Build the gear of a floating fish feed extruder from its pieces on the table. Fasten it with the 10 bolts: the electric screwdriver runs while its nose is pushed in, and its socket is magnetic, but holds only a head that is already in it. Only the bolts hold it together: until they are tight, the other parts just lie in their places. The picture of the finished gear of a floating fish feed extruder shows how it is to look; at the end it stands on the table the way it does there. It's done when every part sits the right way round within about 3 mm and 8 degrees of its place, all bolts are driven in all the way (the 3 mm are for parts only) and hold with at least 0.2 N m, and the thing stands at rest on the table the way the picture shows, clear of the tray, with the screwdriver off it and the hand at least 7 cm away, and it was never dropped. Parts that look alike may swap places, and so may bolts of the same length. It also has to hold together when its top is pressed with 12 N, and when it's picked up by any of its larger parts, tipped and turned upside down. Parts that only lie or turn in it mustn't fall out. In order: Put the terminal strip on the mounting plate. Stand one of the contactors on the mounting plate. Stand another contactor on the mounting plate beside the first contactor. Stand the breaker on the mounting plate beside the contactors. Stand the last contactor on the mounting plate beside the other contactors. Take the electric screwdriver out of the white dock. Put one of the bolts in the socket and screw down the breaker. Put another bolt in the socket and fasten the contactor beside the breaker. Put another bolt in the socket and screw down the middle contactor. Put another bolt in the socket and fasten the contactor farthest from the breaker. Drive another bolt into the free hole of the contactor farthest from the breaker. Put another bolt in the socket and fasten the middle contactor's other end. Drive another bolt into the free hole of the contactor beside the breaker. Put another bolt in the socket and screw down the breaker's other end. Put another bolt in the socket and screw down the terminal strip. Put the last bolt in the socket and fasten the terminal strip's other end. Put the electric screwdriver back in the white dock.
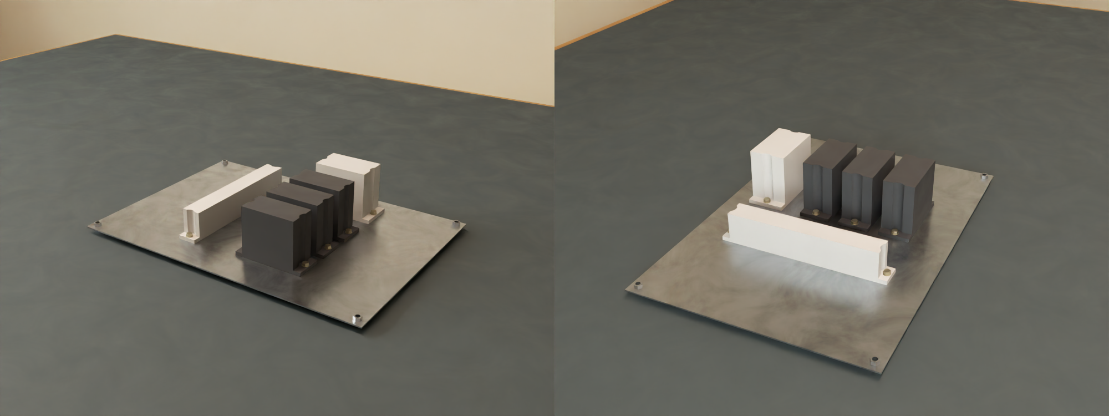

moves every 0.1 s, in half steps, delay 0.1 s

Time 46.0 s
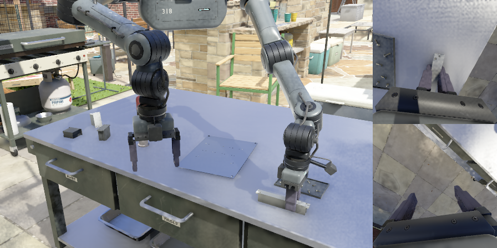C522 R477607445499600500598501519094e428510491 L571652462499600500445500417019e574558540

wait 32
R503500505502498499500 L500492500
R507498512507498496500 L500478500
R514494524513496491494 L499464502498500499500
R522490535518492486500 L495452503495500503500
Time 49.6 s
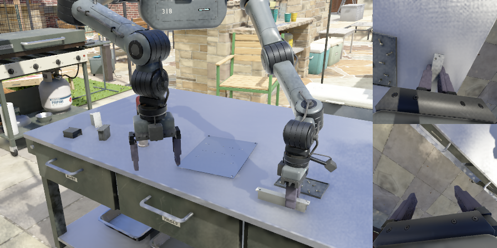C522 R479606448503600505598496521094e428511491 L571647462499600499445499417019e575561543

R527488546524490481488e492496500 L487448511492498508500e496540545
R531486554527488476500 L480444520484496512500
R532484558529488475494e494500500 L467446533474496520500
R534484561532488473500 L454448542466494528500
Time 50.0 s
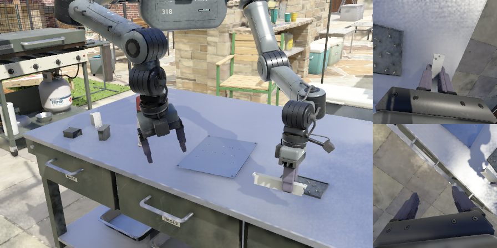C522 R486603459518595526593475526076e426510491 L567635466490598485447482417019e572572557

R536482561530488471494e500506500 L448452548460492535500
R538482562530488471500 L449452551457492538500e443548615
R538480560529488470494 L447452550455494538500
R532482560529490470500e497516503 L445454550455494538500
